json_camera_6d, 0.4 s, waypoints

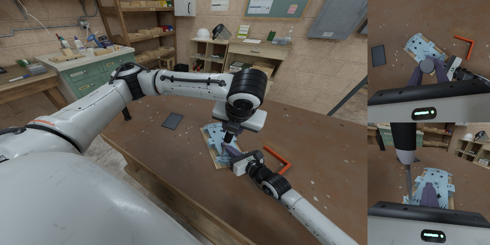R 203 114 618, -35 -34 87, 93 -26 28, 0. L 181 32 470, 23 36 90, 88 33 -36, 34. Base. Head 33 43. Camera 559, 0 -73 -68
{"right": {"position": [0.203, 0.114, 0.618], "rotation": [-0.133, -0.904, -0.406, 0.926, -0.260, 0.275], "gripper": 0.000}, "left": {"position": [0.181, 0.032, 0.470], "rotation": [0.424, -0.872, 0.244, 0.876, 0.326, -0.356], "gripper": 0.034}, "base": [0.000, 0.000, 0.000], "head": [0.576, 0.750]}

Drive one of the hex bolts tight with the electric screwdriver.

{"right": {"position": [0.204, 0.119, 0.621], "rotation": [-0.137, -0.910, -0.392, 0.926, -0.258, 0.275], "gripper": 0.001}, "left": {"position": [0.181, 0.035, 0.468], "rotation": [0.424, -0.872, 0.243, 0.876, 0.326, -0.356], "gripper": 0.024}, "base": [0.000, 0.000, 0.000], "head": [0.575, 0.750]}
